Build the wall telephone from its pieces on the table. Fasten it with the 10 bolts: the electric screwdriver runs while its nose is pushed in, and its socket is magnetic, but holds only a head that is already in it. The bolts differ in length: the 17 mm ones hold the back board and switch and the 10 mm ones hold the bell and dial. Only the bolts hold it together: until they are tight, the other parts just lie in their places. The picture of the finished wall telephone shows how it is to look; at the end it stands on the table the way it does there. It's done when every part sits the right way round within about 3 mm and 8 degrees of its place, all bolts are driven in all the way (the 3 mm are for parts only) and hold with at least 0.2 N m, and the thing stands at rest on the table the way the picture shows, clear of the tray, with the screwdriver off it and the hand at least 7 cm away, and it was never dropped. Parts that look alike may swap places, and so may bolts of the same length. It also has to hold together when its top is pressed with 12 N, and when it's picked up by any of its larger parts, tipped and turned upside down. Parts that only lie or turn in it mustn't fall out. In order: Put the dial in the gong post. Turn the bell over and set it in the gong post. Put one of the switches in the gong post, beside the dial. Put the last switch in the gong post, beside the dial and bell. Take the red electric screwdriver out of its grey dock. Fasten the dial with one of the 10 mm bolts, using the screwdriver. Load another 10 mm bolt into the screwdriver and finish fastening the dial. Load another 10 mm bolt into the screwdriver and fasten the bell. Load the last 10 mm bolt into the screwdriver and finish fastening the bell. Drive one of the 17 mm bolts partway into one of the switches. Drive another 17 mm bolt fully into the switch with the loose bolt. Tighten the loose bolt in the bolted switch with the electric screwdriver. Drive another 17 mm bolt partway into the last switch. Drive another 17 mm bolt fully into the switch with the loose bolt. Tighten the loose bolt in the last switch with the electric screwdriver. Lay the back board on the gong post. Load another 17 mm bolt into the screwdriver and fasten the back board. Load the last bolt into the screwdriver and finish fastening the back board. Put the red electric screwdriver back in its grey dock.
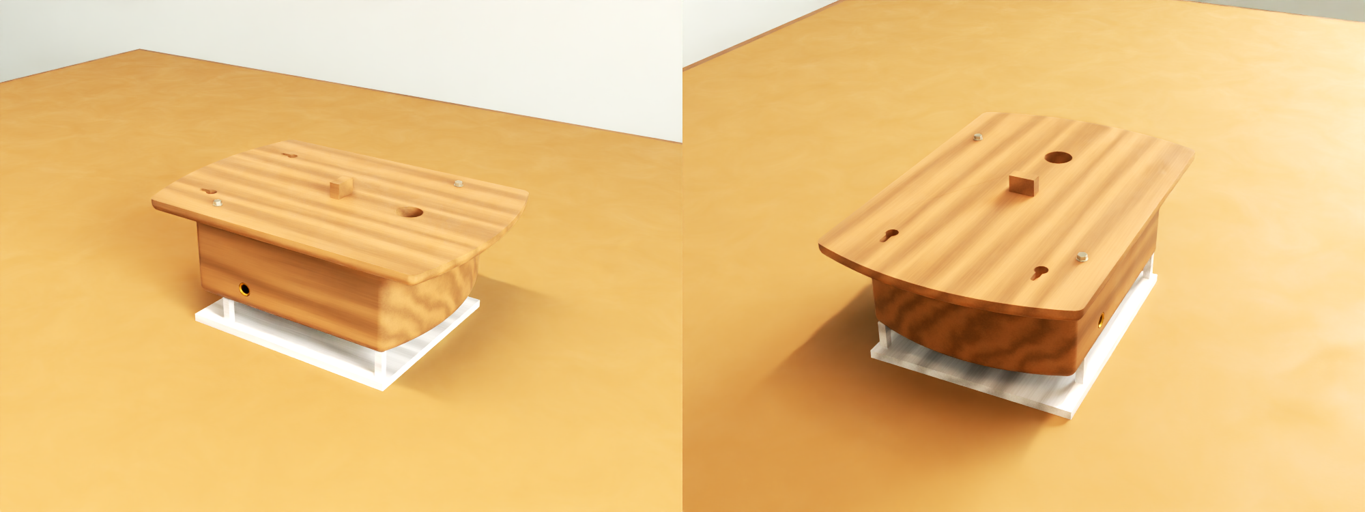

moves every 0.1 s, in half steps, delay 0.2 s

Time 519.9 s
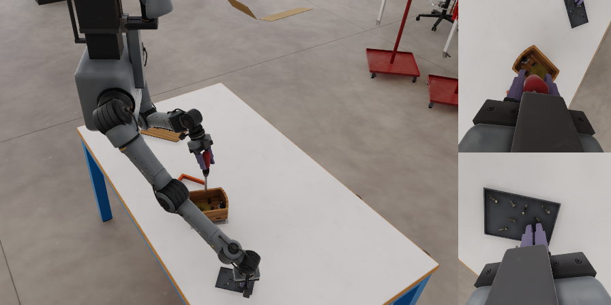C540 R525877497497597524599500514008e458779522 L486809595531590470431500428040e413801669

R502502499
hold
hold
hold
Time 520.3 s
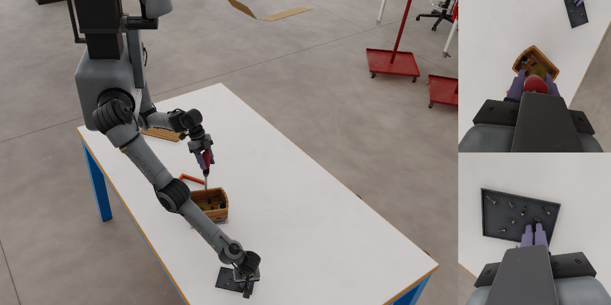C540 R525878497497597524599500514008e459778521 L486810596531590470431500428040e413801669

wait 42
R500502500500500500492
hold
hold
hold
hold
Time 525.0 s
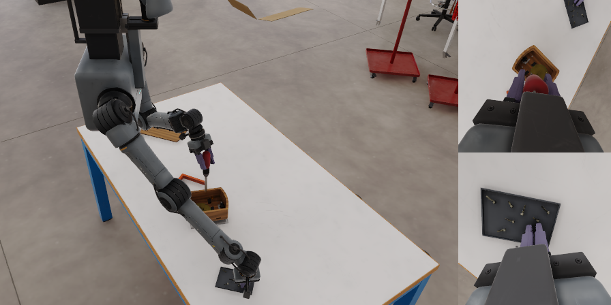C540 R525878497497597524599500514008e459778521 L486809596531590470431500428040e413801669

hold
hold
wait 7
R498500501
R498494501
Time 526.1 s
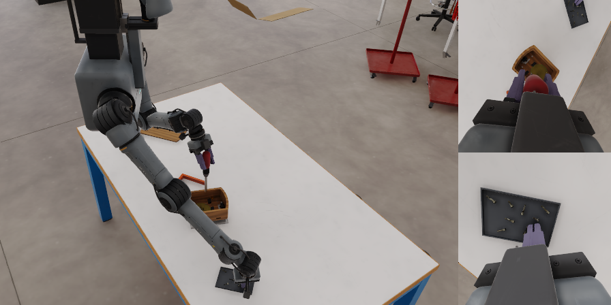C540 R525878497497597523599500514002e459778521 L486810596531590470431500428040e413801669

R501484502500502500500
R503474505498506501500
R504468511498512504500
R508468521497522506500
